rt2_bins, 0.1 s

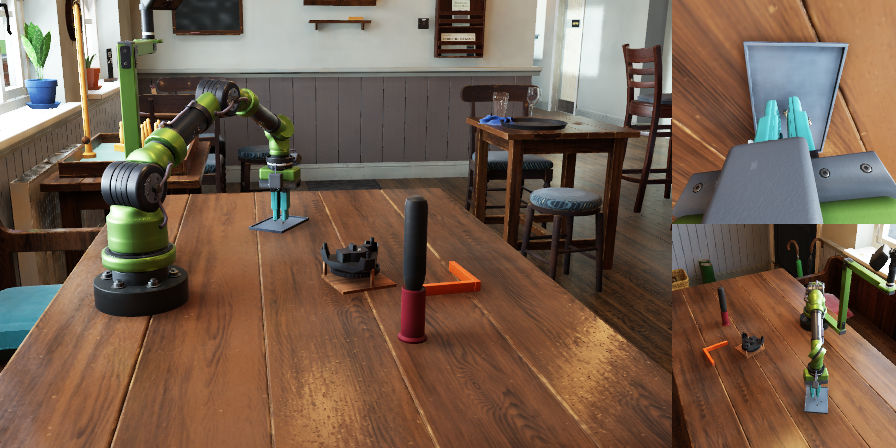R 283 500 30, 0 0 -100, -94 35 0, 12. Camera 201 -1313 489, 12 96 -26, 99 -12 0

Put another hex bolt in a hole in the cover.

0 128 129 125 128 128 128 222
